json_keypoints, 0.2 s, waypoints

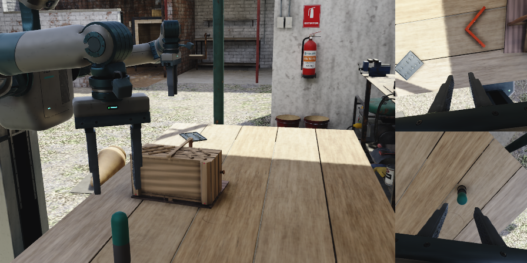R 649 -646 1038, -1 1 -100, -86 -51 0, 62. L 467 318 1041, 0 0 -100, 0 -100 0, 36. Base. Camera 962 -1292 1329, -23 94 -26, 97 23 -2
{"right": {"points": [649.7, -647.0, 1158.1, 684.4, -624.8, 1038.2, 613.6, -666.7, 1038.2]}, "left": {"points": [467.5, 317.2, 1161.3, 467.2, 289.6, 1041.2, 467.2, 345.5, 1041.4]}, "base": [0.0, 0.0, 0.000]}

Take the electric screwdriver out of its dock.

{"right": {"points": [650.3, -658.8, 1126.9, 683.2, -635.6, 1006.6, 615.7, -682.7, 1007.2]}, "left": {"points": [467.8, 317.0, 1161.3, 467.4, 289.4, 1041.2, 467.5, 345.2, 1041.4]}, "base": [0.0, -0.1, 0.000]}
